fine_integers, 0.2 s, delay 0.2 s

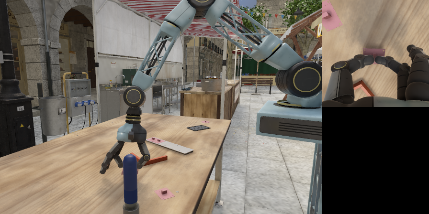R 592 406 805, -3 20 -98, 84 54 8, 0, tips 0 -15 158, 30 94 176, 0 9 160, -30 95 176. Base. Camera 82 1012 1177, 51 -84 -16, -86 -52 0
59201,40566,80547,-14332,-26394,-2466,39,0,-1509,15818,3035,9424,17624,0,859,16047,-3034,9496,17634,0,0,0

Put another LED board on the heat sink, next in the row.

60536,33744,82453,-12863,-26998,-2359,0,0,-816,15407,3034,9487,17637,0,-128,15522,-3034,9456,17652,-5,-1,-2
